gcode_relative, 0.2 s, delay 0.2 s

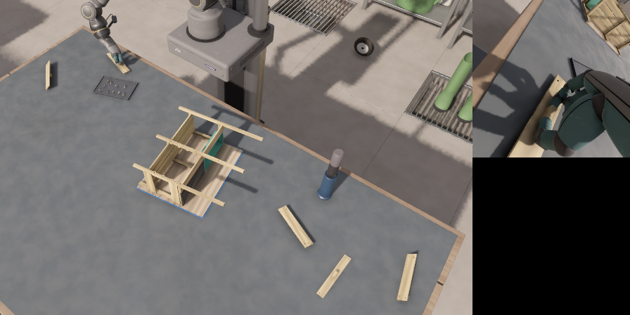R 268 -307 7, 0 -2 -100, 28 96 -2, 6, tips 15 27 91, 15 52 91, 5 38 53. Base. Camera 1033 854 1138, -48 -35 -81, -60 80 1

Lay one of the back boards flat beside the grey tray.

G91 G1 X-0.1 Y0.4 Z-1.0 A0.0 B0.0 C0.0 S0.0
